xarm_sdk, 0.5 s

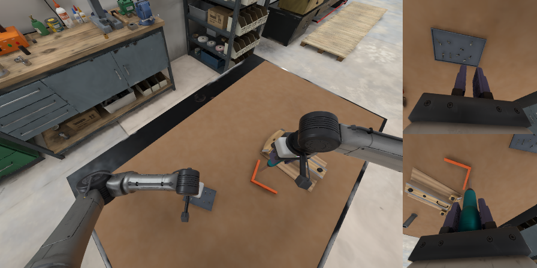R 388 -269 305, 0 0 -100, -1 100 0, 34. L 310 42 113, 0 0 -100, 31 95 0, 17. Base. Head 0 60. Camera 226 0 746, 50 0 -87, 0 -100 0
right.set_servo_cartesian([388.3, -268.7, 304.6, 180.0, 0.3, -179.6])
right.set_gripper_position(312)
left.set_servo_cartesian([309.5, 42.0, 112.5, -179.8, 0.0, 161.7])
left.set_gripper_position(152)
base.move(0.0, 0.0, 0.0)
head.move(0.1, 59.9)

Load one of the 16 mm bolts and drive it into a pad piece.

right.set_servo_cartesian([388.8, -268.7, 305.6, 180.0, 0.3, -179.6])
right.set_gripper_position(0)
left.set_servo_cartesian([297.1, 13.1, 112.8, -179.7, 0.0, 161.7])
left.set_gripper_position(111)
